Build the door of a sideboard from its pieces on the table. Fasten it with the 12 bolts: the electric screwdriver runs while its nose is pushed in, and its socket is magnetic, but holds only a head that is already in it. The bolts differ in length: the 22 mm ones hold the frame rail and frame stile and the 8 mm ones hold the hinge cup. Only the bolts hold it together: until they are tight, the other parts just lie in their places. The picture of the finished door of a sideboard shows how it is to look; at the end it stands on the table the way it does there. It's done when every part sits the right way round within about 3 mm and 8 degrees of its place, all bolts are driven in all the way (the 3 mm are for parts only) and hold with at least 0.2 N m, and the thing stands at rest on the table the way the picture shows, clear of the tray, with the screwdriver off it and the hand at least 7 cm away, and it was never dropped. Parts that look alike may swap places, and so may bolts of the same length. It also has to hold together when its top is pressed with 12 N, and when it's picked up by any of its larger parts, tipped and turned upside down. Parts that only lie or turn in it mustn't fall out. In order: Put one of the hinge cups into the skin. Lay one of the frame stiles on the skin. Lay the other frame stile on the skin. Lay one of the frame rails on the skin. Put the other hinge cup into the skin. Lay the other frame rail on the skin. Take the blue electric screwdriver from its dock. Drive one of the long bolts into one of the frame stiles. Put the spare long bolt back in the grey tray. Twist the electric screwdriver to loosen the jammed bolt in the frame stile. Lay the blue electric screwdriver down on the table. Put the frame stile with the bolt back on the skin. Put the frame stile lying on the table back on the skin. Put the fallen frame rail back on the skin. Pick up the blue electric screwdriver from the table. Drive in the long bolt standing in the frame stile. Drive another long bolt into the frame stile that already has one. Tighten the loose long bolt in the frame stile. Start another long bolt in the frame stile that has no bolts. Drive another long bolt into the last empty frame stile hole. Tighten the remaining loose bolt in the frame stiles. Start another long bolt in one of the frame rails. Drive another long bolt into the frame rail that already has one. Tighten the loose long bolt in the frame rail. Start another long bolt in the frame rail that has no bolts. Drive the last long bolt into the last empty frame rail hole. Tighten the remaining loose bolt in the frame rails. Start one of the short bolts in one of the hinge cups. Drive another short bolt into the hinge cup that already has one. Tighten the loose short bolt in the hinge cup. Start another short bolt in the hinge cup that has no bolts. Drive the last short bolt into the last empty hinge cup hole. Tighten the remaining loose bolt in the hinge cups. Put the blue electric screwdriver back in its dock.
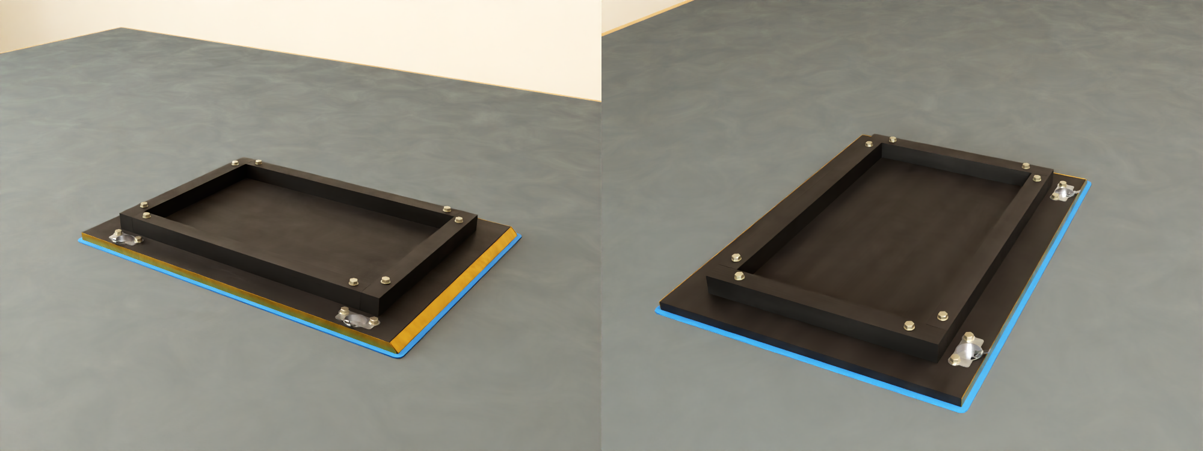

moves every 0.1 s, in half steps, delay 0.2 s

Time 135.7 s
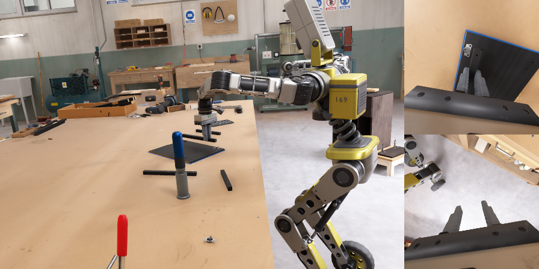C515 R618597751500600500450500587045e690543746 L499613664500600498429499429014e519538598

hold
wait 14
L498500501
L495502504
L494506508
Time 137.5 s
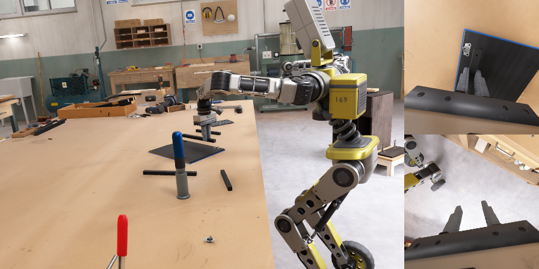C515 R618597751500600500450500587045e690543746 L499613664501600499428500431014e518538598

L495512510
L497516508
L498518504
L498516501
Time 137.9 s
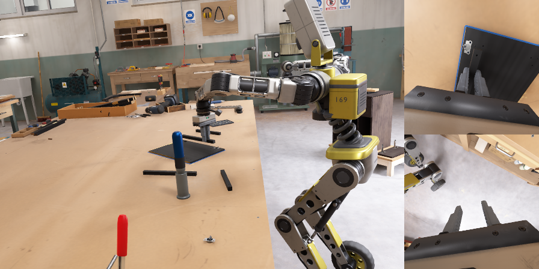C515 R618597751500600500450500587045e690543746 L498615666501600499428500431014e518539600

L499516498
L499516498502500499500
L500514500
L498510501
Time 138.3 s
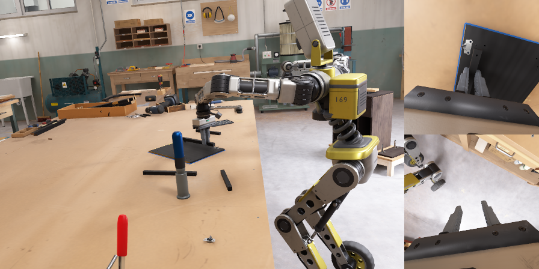C515 R618597751500600500450500587045e690543746 L498619666501600499428500431014e518541601

L498508501
L500508500
L501508502
L501506502
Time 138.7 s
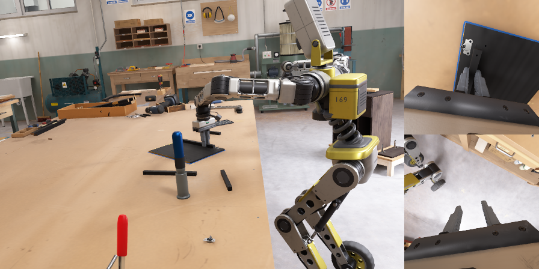C515 R618597751500600500450500587045e690543746 L497621666501600500428501431014e518543601

L500504500
L499504498
hold
hold
